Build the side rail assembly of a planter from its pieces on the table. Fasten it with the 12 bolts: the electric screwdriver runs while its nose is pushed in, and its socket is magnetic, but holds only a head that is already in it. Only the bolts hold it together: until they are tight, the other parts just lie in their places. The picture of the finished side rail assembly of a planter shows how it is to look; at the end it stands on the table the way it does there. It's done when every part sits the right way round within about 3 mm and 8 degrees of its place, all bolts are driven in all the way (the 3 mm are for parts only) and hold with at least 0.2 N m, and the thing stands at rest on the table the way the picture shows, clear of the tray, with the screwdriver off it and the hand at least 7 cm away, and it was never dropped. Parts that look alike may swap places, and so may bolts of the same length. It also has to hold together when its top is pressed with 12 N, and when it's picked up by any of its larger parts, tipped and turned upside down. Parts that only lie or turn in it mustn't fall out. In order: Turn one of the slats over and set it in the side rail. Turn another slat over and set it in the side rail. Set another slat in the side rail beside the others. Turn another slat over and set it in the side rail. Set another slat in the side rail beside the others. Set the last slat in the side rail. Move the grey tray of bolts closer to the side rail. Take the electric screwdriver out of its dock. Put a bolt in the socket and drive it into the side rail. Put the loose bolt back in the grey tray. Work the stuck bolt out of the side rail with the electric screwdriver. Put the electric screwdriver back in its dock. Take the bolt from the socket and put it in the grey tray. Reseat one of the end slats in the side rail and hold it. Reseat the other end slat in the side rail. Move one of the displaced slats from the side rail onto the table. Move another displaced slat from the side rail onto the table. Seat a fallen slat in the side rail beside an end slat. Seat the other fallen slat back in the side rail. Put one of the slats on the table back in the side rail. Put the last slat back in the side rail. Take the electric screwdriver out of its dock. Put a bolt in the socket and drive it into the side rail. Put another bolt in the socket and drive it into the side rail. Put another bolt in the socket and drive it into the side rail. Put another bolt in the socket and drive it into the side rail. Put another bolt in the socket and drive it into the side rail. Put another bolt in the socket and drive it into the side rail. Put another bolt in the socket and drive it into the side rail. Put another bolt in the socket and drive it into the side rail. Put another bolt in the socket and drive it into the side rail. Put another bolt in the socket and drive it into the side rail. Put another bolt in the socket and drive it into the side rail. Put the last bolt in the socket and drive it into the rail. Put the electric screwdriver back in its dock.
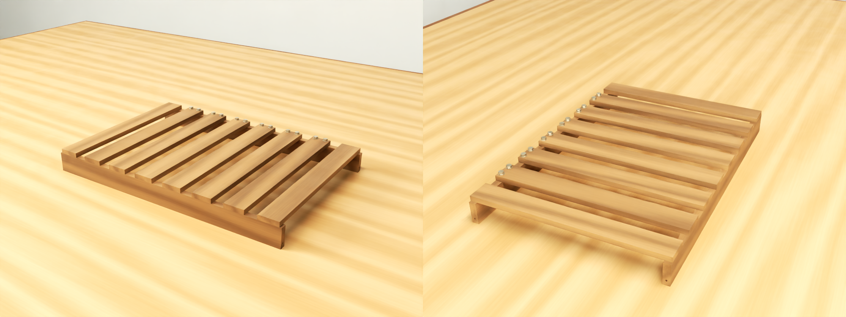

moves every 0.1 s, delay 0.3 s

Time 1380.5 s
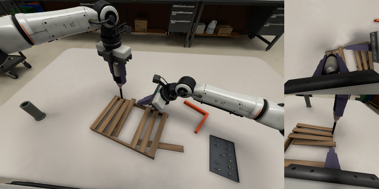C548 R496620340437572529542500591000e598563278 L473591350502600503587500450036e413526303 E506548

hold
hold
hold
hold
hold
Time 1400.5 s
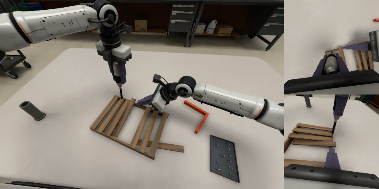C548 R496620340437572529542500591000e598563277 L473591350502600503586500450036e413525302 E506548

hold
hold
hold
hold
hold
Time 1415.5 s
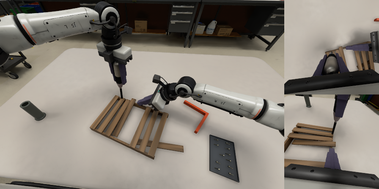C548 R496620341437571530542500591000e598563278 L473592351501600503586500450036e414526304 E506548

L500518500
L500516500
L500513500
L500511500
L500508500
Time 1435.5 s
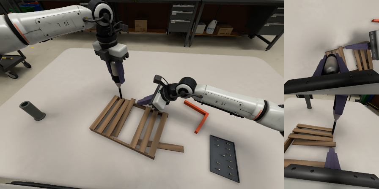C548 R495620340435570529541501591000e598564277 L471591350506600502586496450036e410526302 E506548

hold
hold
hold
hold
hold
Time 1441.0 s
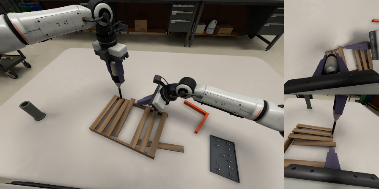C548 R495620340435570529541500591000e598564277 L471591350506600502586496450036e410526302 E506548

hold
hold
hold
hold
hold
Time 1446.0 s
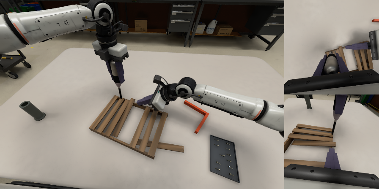C548 R495620340435570530542500591000e598564277 L471591350505600502586497449036e410526302 E506548

R505525496 L505499499499500497500
R505523496 L505501499499500498500
R505521496 L505503500499500499500
R505519496 L504504500500500500500
R504518496 L504505500
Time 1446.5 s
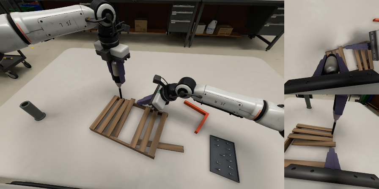C548 R495620340435570530542500591000e598564277 L472591350503600503586499449036e412526302 E506548

hold
R504517496
hold
hold
hold
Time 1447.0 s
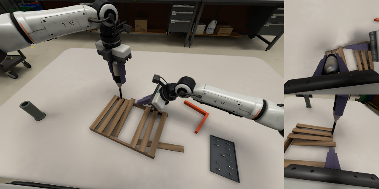C548 R495620340436571530542500591000e598563277 L472591350501600503586500450036e413525303 E506548

hold
hold
hold
hold
hold
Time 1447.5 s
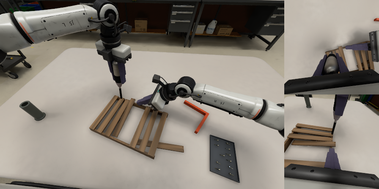C548 R495620340436571530542500591000e598563278 L472591350501600503586500450036e413525303 E506548

hold
hold
hold
hold
hold
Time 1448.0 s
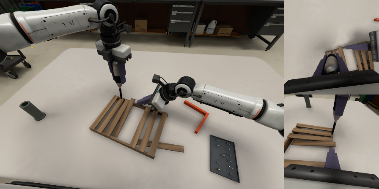C548 R495620340436571530542500591000e598563278 L472591350501600503586501450036e413525303 E506548

hold
hold
hold
hold
hold
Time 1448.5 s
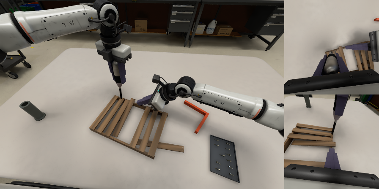C548 R495620340436571530542500591000e598563278 L472591350501600503586500450036e413525303 E506548

hold
hold
hold
hold
hold
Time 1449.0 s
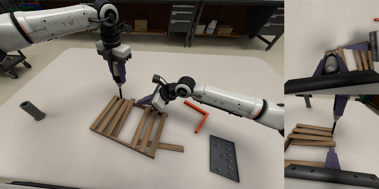C548 R495620340436571530542500591000e598563278 L472591350501600503586500450036e413525303 E506548

hold
hold
hold
hold
hold
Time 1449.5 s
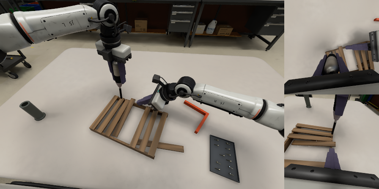C548 R495620340436571530542500591000e598563278 L472591350501600503586500450036e413525303 E506548

hold
hold
hold
hold
hold
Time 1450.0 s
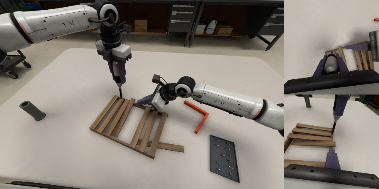C548 R495620340436571530542500591000e598563278 L472591350501600503586501450036e413525303 E506548

hold
hold
hold
hold
hold
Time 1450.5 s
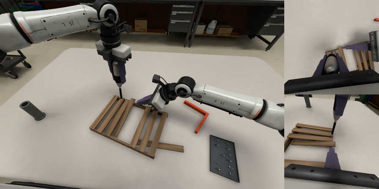C548 R495620340436571530542500591000e598563278 L472591350501600503586501450036e413525303 E506548

hold
hold
hold
hold
hold
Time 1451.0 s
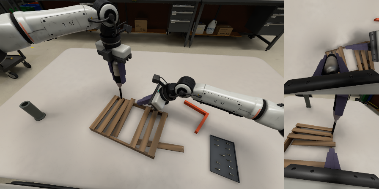C548 R495620340436571530542500591000e598563278 L472591350501600503586500450036e413525303 E506548

hold
hold
hold
hold
hold
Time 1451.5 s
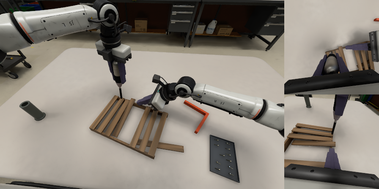C548 R495620340436571530542500591000e598563278 L472591350501600503586500450036e413525303 E506548

hold
hold
hold
hold
hold
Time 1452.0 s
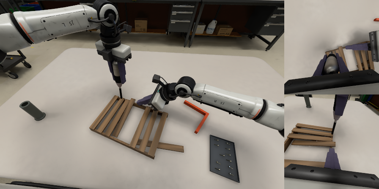C548 R495620340436571530542500591000e598563278 L472591350501600503586500450036e413525303 E506548

hold
R504517496
hold
hold
hold
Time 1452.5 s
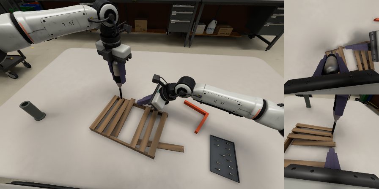C548 R495620340436571530542500591000e598563278 L472591350501600503586500450036e413525303 E506548

hold
hold
hold
hold
hold
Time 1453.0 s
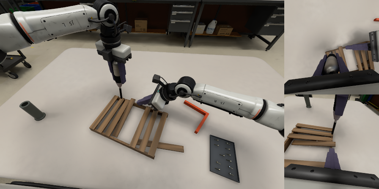C548 R495620340436571530542500591000e598563278 L472591350501600503586500450036e413525303 E506548

hold
hold
hold
hold
hold
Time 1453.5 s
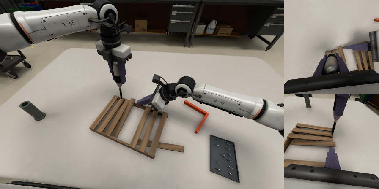C548 R495620340436571530542500591000e598563278 L472591350501600503586500450036e413525303 E506548

hold
hold
hold
hold
hold
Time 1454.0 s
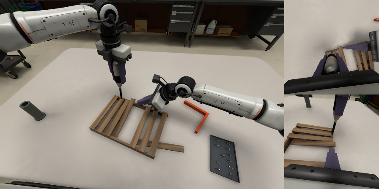C548 R495620340436571530542500591000e598563278 L472591350501600503586500450036e413525303 E506548

hold
hold
hold
hold
hold
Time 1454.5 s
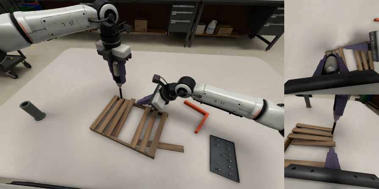C548 R495620340436571530542500591000e598563277 L472591350501600503586500450036e413525303 E506548

hold
hold
hold
hold
hold
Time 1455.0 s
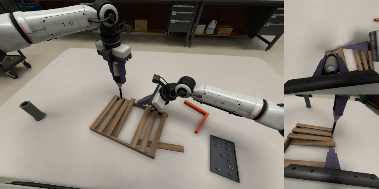C548 R495620340436571530542500591000e598563278 L472591350501600503586500450036e413525303 E506548

hold
hold
hold
hold
hold
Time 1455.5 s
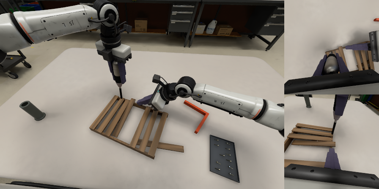C548 R495620340436571530542500591000e598563278 L472591350501600503586500450036e413525303 E506548

L502505500
L501505500
L500505501
L500505501499500499520
L501506501
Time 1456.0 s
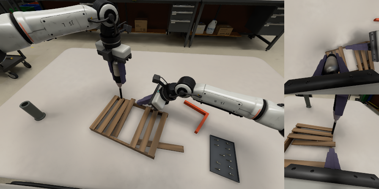C548 R495620340436571530542500591000e598563278 L472591350502600503586500450036e413525303 E506548

hold
L500506500
hold
hold
hold
